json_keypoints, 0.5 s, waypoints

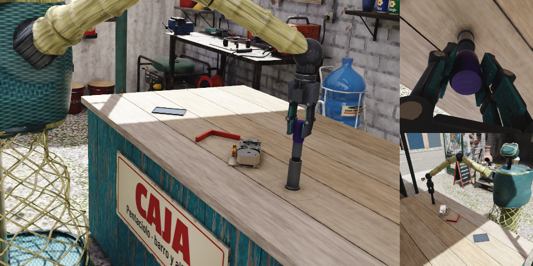R 799 -674 194, 0 -1 -100, 61 -79 1, 35. Base. Camera -15 -1999 643, 33 89 -30, 94 -33 6
{"arm": {"points": [798.8, -673.0, 313.6, 782.4, -652.2, 193.4, 815.6, -695.7, 193.8]}, "base": [0.0, 0.0, 0.000]}

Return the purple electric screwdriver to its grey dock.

{"arm": {"points": [798.7, -672.8, 313.6, 776.5, -644.6, 193.3, 821.4, -703.3, 193.9]}}
